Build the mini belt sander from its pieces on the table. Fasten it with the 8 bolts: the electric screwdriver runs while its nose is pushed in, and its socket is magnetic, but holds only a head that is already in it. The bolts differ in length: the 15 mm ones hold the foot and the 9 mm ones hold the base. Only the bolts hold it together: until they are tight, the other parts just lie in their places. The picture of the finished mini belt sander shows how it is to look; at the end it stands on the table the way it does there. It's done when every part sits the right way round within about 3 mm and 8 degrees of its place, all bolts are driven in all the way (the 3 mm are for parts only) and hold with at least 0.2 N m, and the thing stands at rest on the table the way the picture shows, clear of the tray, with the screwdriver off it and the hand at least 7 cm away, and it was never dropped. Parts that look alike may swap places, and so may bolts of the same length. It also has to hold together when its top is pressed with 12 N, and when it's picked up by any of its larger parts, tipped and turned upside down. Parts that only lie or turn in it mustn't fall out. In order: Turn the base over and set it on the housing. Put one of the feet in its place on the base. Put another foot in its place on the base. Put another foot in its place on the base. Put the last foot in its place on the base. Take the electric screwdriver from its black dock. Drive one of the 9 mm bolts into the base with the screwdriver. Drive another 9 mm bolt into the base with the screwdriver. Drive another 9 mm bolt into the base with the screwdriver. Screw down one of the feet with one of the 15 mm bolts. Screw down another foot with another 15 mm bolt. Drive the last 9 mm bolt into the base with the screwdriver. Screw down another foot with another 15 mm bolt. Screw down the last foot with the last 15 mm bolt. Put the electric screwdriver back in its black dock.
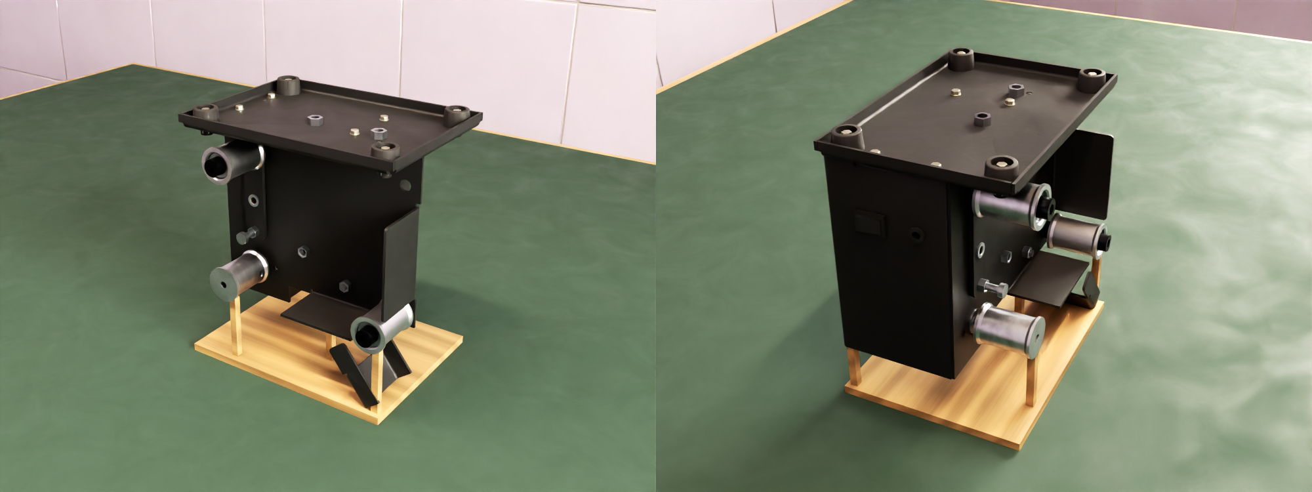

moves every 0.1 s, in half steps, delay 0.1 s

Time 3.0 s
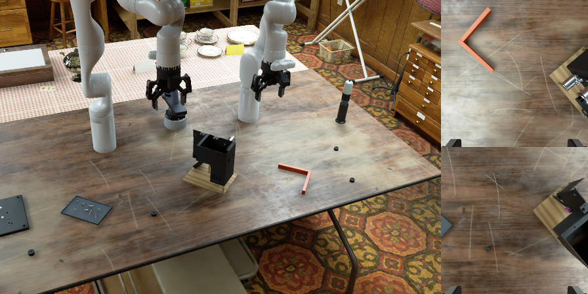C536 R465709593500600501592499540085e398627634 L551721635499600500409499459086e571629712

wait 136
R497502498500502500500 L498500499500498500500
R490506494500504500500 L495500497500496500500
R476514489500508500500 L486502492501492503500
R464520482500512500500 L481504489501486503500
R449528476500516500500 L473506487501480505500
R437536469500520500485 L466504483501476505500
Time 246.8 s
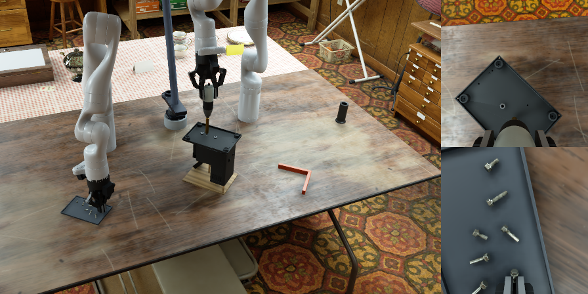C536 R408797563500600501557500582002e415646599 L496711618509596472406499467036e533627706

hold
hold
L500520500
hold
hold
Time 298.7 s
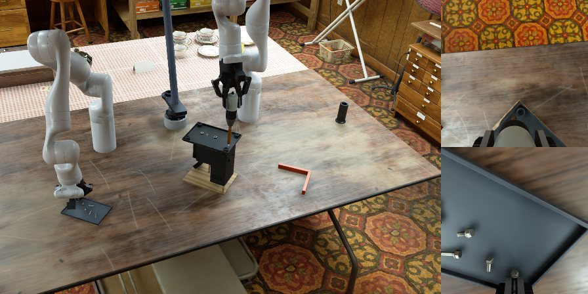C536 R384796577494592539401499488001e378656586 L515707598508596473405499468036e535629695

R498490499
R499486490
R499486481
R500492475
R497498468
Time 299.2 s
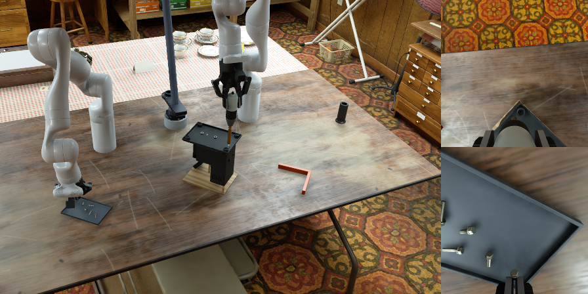C536 R383793575494592539401499488001e378656586 L515707598508596473405499468036e535629695

R497502468
R497504473
R499508481
R500514491
R500512496
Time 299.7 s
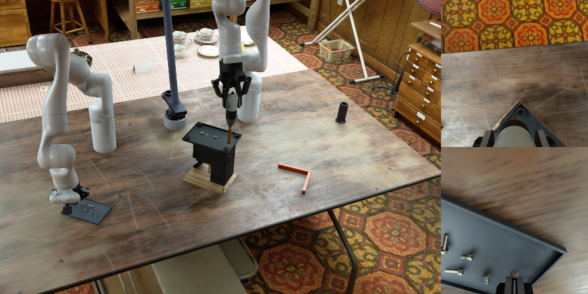C536 R383795568494592539401499488001e378659583 L515707598508596473405499468036e535629695

R499508497
hold
R500502500
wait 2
R502500501500500500514
R500500500500500500504
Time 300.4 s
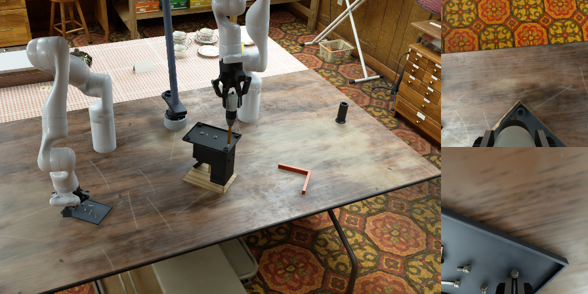C536 R383796568494592539401499488001e378660582 L515707598508596473405499468036e535629695

hold
hold
hold
hold
hold
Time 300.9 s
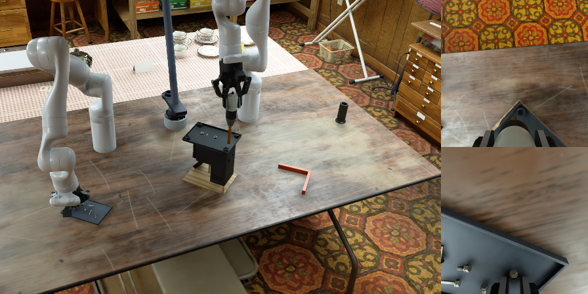C536 R383796568494592539401499488010e378660582 L515707598508596473405499468036e535629695

hold
hold
R502496501
R502492501498500499500
R502488501494500499500
R500486500489500499503
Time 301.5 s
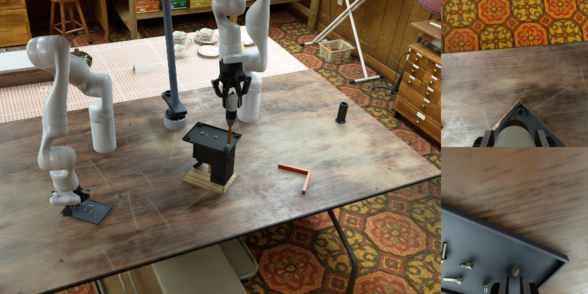C536 R383795568495593538401499488010e378658584 L515707598508596473405499468036e535629695

R499486502480500498500
R497488501472500496500
R499488502466500495500
R501488503466500495496
R501488503468500496500
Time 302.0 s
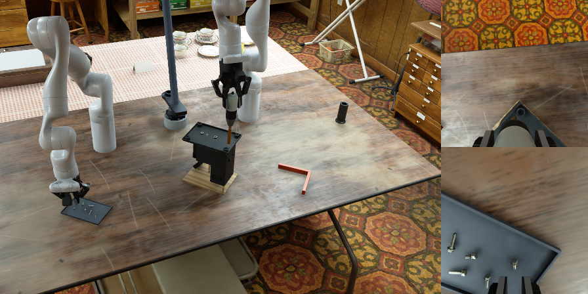C536 R383792568498599515401499488009e376646597 L515707598508596473405499468036e535629695

R499490502472500496500
R499492502479500497500
R499496502488500498500
R500498500494500499500
hold
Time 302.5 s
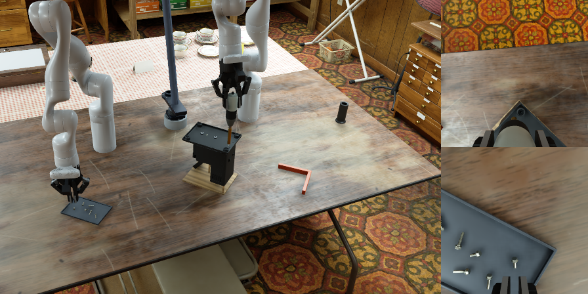C536 R383791568500600499401500488008e375641605 L515707598508596473405499468036e535629695

R502500501
hold
hold
hold
hold
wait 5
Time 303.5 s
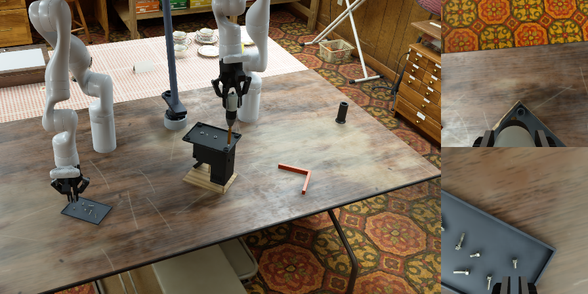C536 R383791568500600499401500488008e376641605 L515707598508596473405499468036e535629695

hold
hold
hold
hold
hold
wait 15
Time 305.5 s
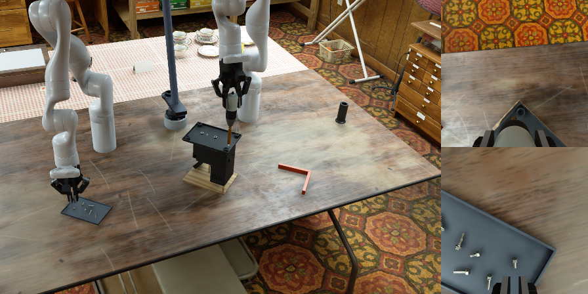C536 R383791568500600499401500488008e376641605 L515707598508596473405499468036e535629695

hold
hold
hold
hold
hold
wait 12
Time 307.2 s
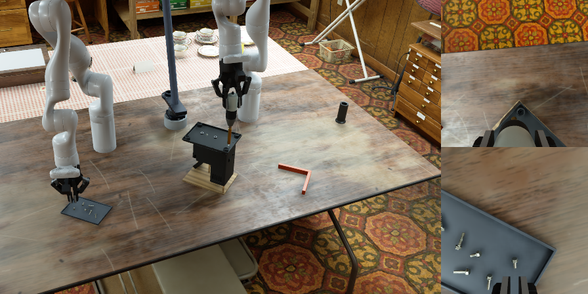C536 R383791568500600499401500488008e376641605 L515707598508596473405499468036e535629695

hold
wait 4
L502500501
R500506500 L500502500
R499510502500498500500 L500504500
R501512503 L500504500
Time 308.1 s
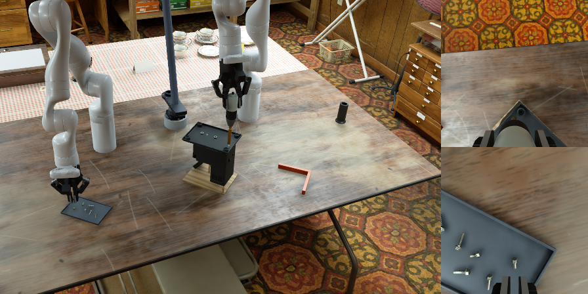C536 R383791568500600499401500488008e375641604 L515708598508596473405499468036e536629695

R500512500500498500500 L500506500
R500512500500498500500 L500504500
R499512502500498500500 L500504500
R500512500500498500500 L500504500
R500514500500498500500 L500504500
